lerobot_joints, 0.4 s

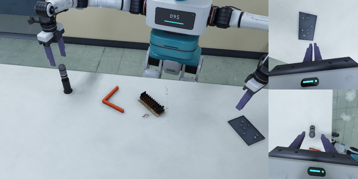R joints 111 58 -96 62 -85 106 -81, 507 -491 216, 0 0 -100, -100 8 0, 74. L joints 125 75 -124 99 -73 80 80, 446 393 118, 9 -19 -98, 85 -50 18, 8. Torso joints 263. Base. Camera 1307 172 961, -67 -23 -70, -32 95 0
{"right_j1.pos": 111.4, "right_j2.pos": 58.1, "right_j3.pos": -96.2, "right_j4.pos": 62.5, "right_j5.pos": -85.1, "right_j6.pos": 106.1, "right_j7.pos": -80.8, "right_grip.pos": 58, "left_j1.pos": 124.7, "left_j2.pos": 74.7, "left_j3.pos": -123.7, "left_j4.pos": 99.2, "left_j5.pos": -72.9, "left_j6.pos": 79.8, "left_j7.pos": 79.7, "left_grip.pos": 6, "t1.pos": 263.1, "forward.pos": 0.0, "left.pos": 0.0, "turn_left.pos": 0.0}

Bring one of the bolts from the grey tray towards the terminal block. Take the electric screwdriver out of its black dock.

{"right_j1.pos": 111.4, "right_j2.pos": 58.1, "right_j3.pos": -96.2, "right_j4.pos": 62.5, "right_j5.pos": -85.2, "right_j6.pos": 106.0, "right_j7.pos": -80.8, "right_grip.pos": 58, "left_j1.pos": 122.2, "left_j2.pos": 78.4, "left_j3.pos": -123.9, "left_j4.pos": 98.1, "left_j5.pos": -73.6, "left_j6.pos": 78.0, "left_j7.pos": 112.3, "left_grip.pos": 7, "t1.pos": 263.1, "forward.pos": 0.0, "left.pos": 0.0, "turn_left.pos": 0.0}
